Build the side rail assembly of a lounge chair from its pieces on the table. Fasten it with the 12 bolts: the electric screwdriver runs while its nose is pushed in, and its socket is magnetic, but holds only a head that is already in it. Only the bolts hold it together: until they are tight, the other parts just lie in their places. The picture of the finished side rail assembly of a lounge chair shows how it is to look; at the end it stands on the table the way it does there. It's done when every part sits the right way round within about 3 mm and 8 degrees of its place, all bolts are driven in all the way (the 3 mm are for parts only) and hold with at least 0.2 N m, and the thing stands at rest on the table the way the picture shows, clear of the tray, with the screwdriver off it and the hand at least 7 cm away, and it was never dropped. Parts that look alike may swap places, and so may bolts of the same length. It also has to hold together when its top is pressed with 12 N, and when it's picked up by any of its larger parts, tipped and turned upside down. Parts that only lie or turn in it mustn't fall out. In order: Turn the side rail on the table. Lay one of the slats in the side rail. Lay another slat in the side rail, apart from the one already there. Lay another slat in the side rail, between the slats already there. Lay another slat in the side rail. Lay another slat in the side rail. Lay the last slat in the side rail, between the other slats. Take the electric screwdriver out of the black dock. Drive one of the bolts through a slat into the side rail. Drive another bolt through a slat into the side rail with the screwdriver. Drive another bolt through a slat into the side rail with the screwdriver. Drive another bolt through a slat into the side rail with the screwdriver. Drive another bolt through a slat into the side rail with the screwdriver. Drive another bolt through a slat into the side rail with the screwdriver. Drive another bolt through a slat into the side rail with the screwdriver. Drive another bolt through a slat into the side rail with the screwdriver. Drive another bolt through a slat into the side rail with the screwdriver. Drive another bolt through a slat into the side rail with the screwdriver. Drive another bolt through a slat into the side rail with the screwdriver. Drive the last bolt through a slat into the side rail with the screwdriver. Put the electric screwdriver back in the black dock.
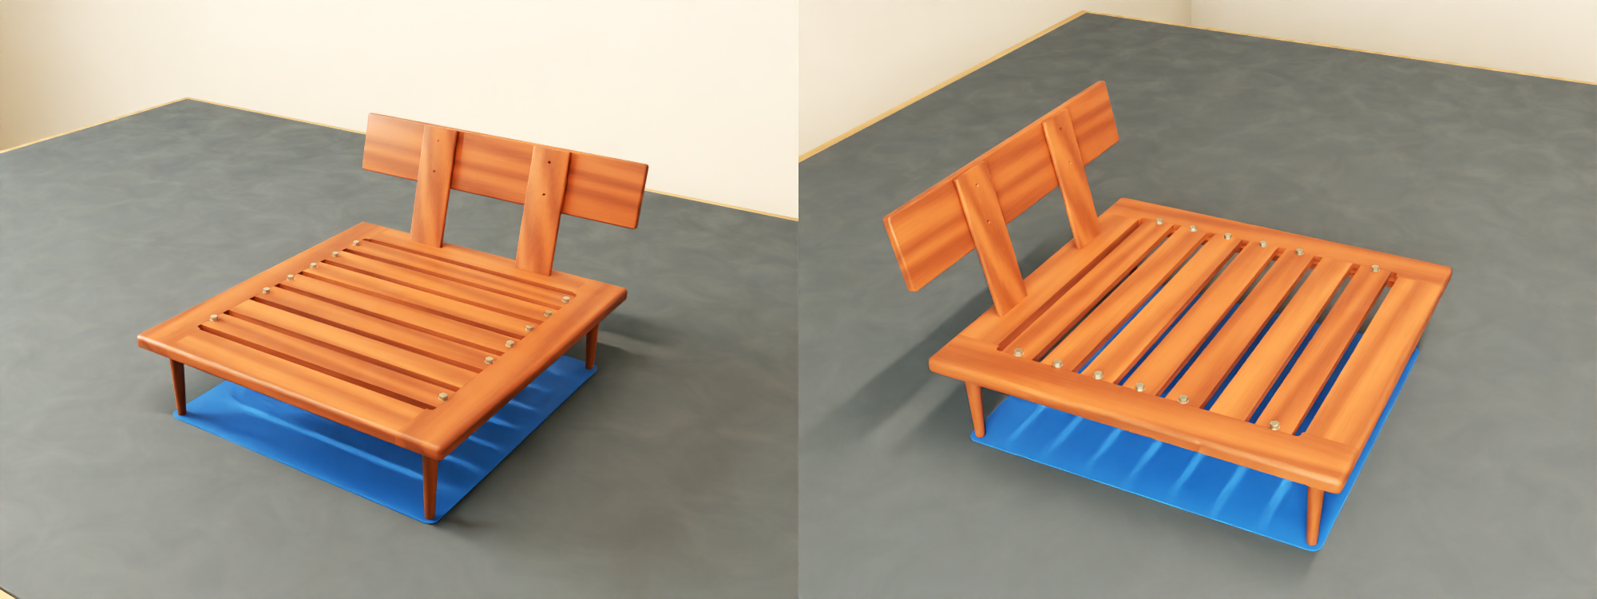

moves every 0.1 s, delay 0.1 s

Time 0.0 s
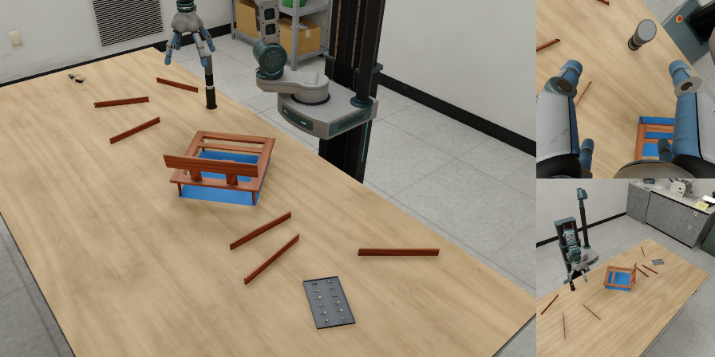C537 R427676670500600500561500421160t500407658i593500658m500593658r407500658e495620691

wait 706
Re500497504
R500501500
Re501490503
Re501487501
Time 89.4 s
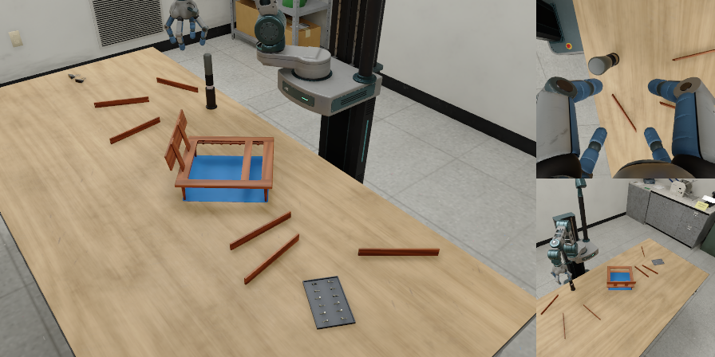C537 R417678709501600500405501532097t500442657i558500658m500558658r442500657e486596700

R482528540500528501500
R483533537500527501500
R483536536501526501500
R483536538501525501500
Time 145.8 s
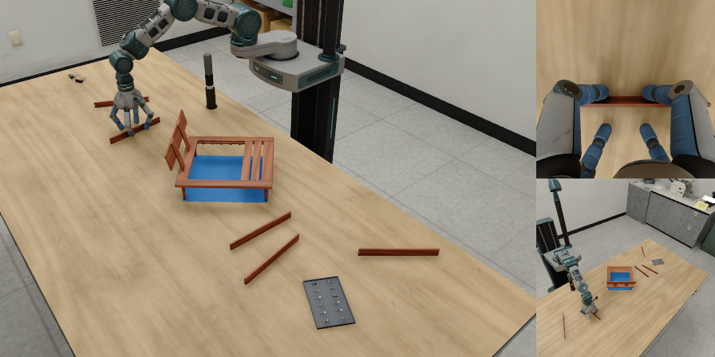C537 R368741651500600500400500498069t500455657i543500657m500543657r457500657e420636682

Rt500509499i488500498m500489498r511500498
Rt500508499i491500498m500491498r509500498
Rt500508498i491500498m500491498r509500498
Rt500495502i509500503m500509503r491500503
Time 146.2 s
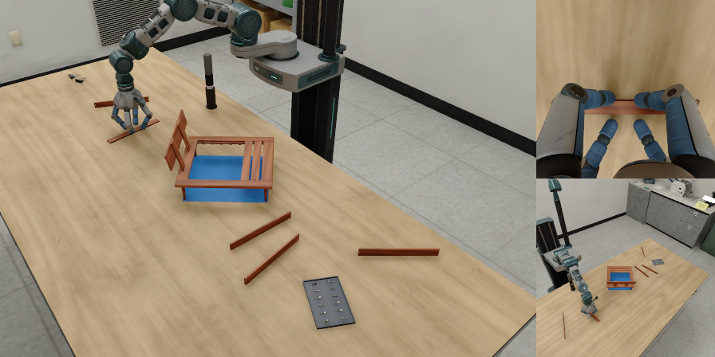C537 R368741651500600500400500498040t500469655i528500653m500528653r472500654e420636682

Rt500492503
hold
hold
hold
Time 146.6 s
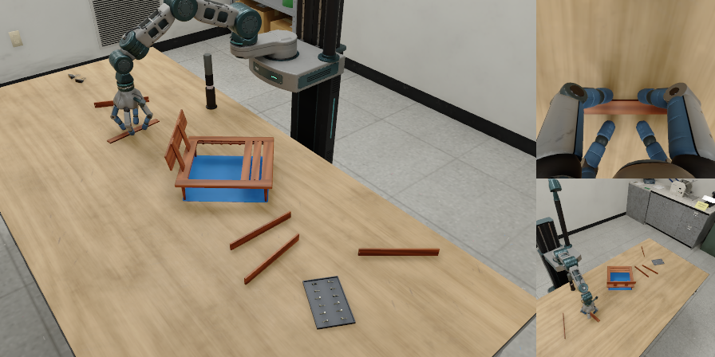C537 R368741651500600500400500498060t500461658i539500657m500539657r461500657e420636682

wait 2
Rt500496500i504500500m500504500r496500500
R500501500i505500500
R500502500
R500503500r498500500
R500503500
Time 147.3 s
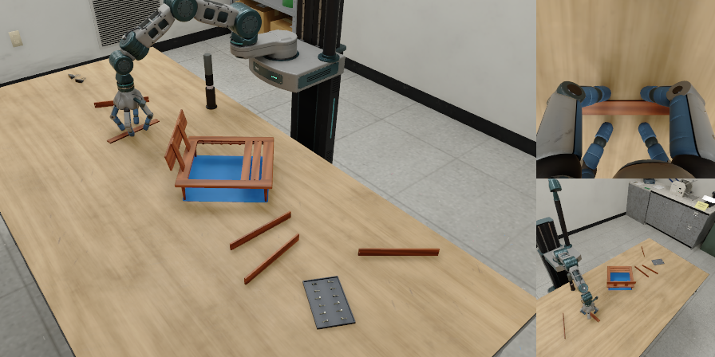C537 R368741651500600500400500498067t500457658i543500657m500543657r457500657e420636682

R500503500
R500504500t500499500
hold
R500503500t500503500i497500500m500497500r503500500
Rt500504500i496500500m500496500r504500500
Rt500508500i492500500m500493500r508500500
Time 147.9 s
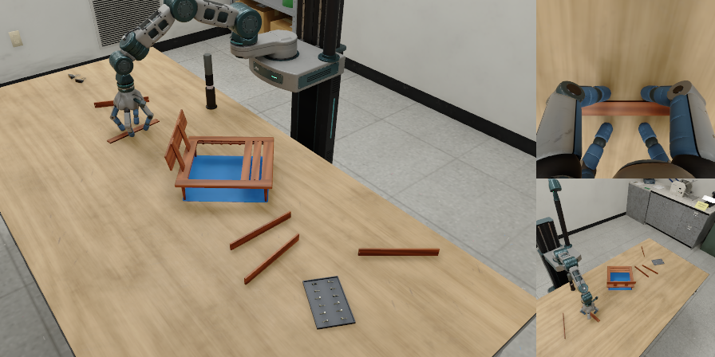C537 R368742651500600500400500498066t500457657i543500657m500543657r457500657e420637682

Rt500508500i492500500m500493500r508500500
Rt500505499i495500499m500495499r505500499
R498503500t500510497i490500497m500488497r511500497
Rt500513496i486500495m500484495r514500495
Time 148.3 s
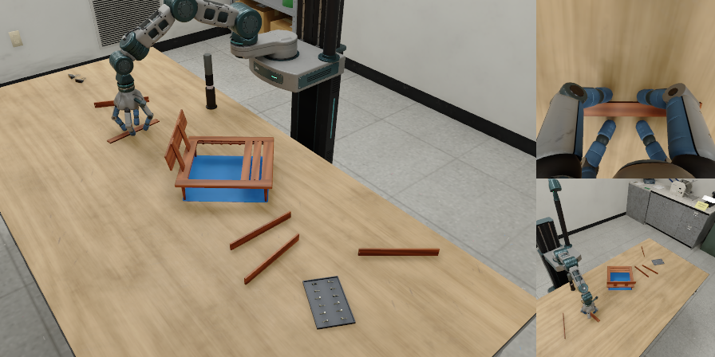C537 R369742651501600500400501498054t500463657i534500656m500535656r466500656e420637682

Rm500486496
Rt500507498i491500497m500491497r508500497
Rt500505500i494500499m500495499r506500499
R500501500m500496499
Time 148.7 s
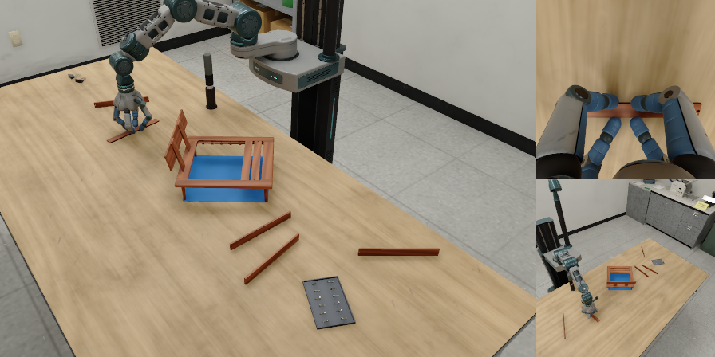C537 R368742651500600500400500498029t500474654i524500653m500523653r477500653e420637682

R500502500t500502500
R500503500
R500504500
hold
R500503500
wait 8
Re502501496
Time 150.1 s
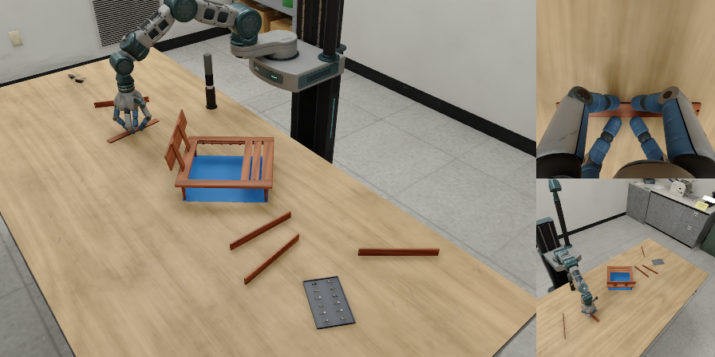C537 R368742651500600500400500498028t500475654i524500654m500522653r478500654e420637682

hold
hold
hold
hold
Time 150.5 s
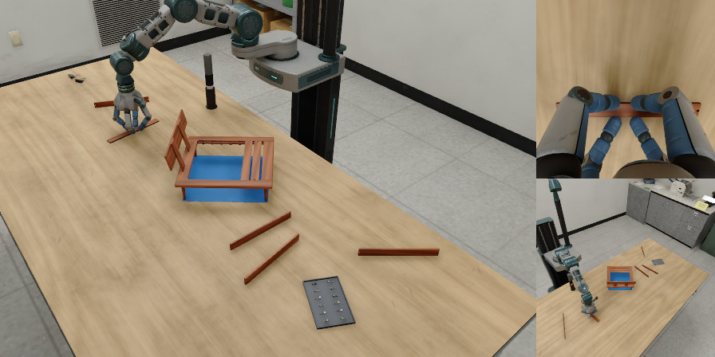C537 R368742651500600500400500498028t500475654i524500654m500522653r478500654e420637681

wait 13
R500502500
R500496500
R501488499500500500500
R508477492500498501500i495500498
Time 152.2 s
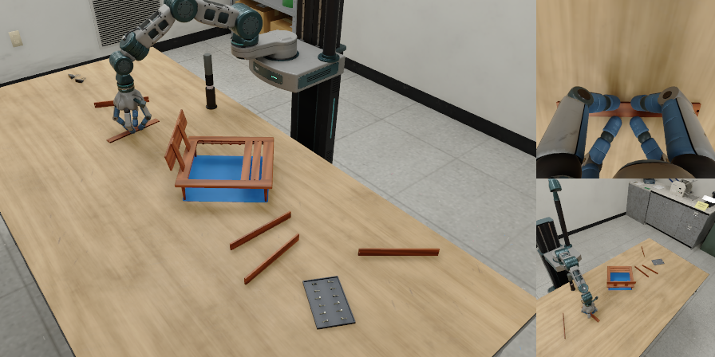C537 R368740651500600500400500498028t500475654i524500654m500522653r478500654e421635681

R517471485501496502500
R525468477501493502500
R530468473501492502500
R532466472502492502500
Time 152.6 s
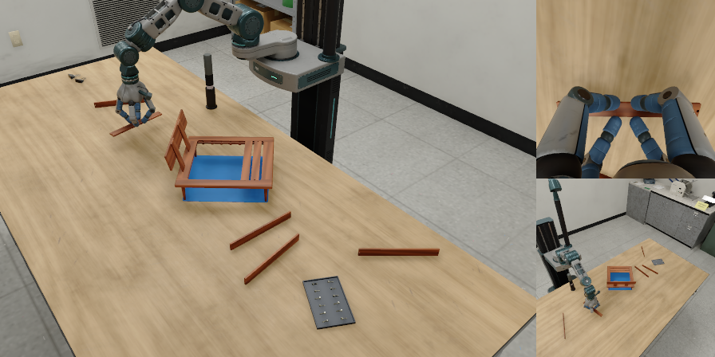C537 R377727642497600500401497490028t500475654i524500654m500522653r478500654e430624677

R533464471502492503500
R532464471502492503500
R531466471502492502500
R531468472502492502500
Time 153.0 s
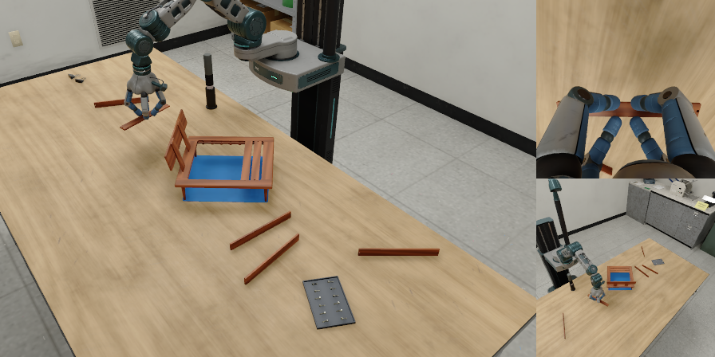C537 R389714632492600502402493479028t500475654i524500654m500522653r478500654e440617674

R531468471501492502500
R530467471501491502500
R529467472501492503500
R529468472502492503500
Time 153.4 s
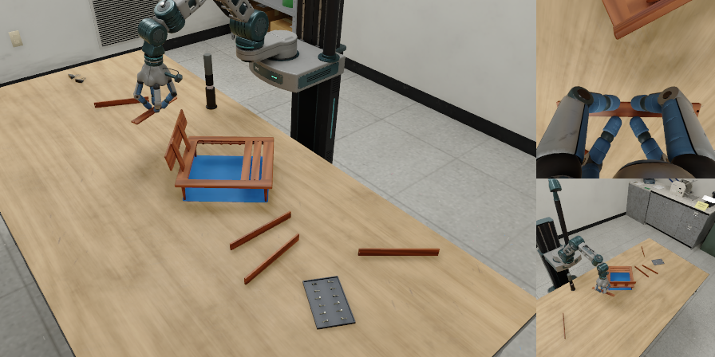C537 R403699618488599502407489466028t500475654i524500654m500522653r478500654e455610669

R531469472502492503500
R534474471502491503500
R537481470502491503500
R540489466502490503500
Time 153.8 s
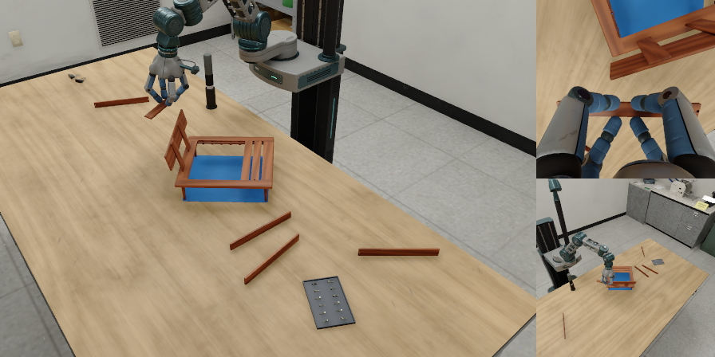C537 R415688608484599503411487456028t500475654i524500654m500522653r478500654e462609665

R541497463502490503500
R540506463502490504500
R537513465501490504500
R532524469501491503500
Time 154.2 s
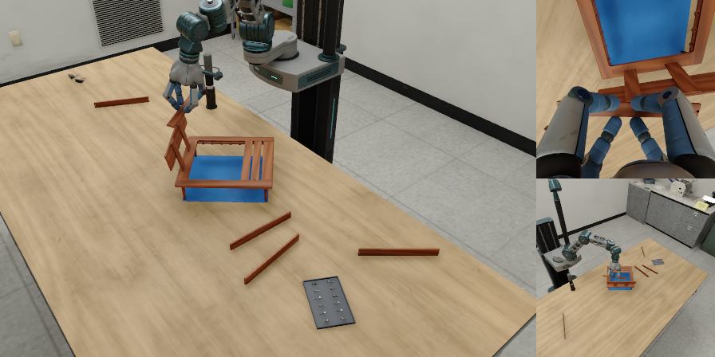C537 R433689591478598502421484441028t500475654i524500654m500522653r478500654e476613653

R526534475501493502500
R521542479500494502500
R518544483500495502500
R515542486500496501500
